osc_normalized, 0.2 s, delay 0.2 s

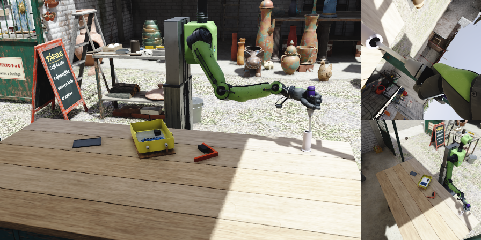R 729 -471 1014, 58 -81 -8, 81 58 -9, 0, tips 35 62 103, 20 36 74, 6 37 73, -9 33 70. Base. Camera 649 -2186 1590, -30 88 -37, 95 32 -3

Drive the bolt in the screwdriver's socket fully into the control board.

[-0.047, 0.077, 0.049, -0.004, 0.000, 0.007, 1.00, 0.000, 0.000, 0.000, 0.000, 0.000, 0.000, -0.001, -0.006, -0.007, -0.002, -0.002, -0.009, 0.000, 0.000, 0.000]
